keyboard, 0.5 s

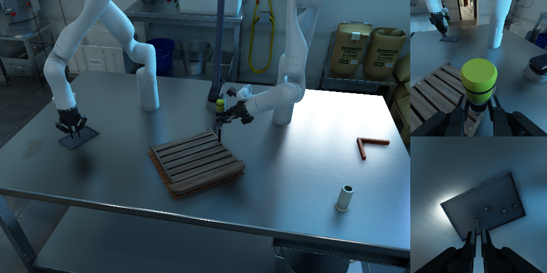R -561 861 1134, 0 100 0, 90 0 44, 8. L 68 743 1090, -69 59 42, 52 0 86, 31. Camera 914, 0 61 79, 100 0 0

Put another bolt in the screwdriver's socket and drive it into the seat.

L> x31
